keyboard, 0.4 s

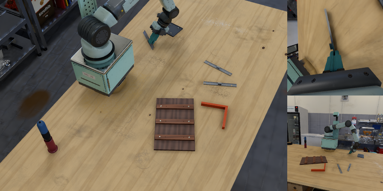R -43 1444 1618, -52 83 -19, 79 55 27, 4. Camera 1465, -5 77 64, 100 6 0

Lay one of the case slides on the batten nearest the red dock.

> d2 r5 w1 z7
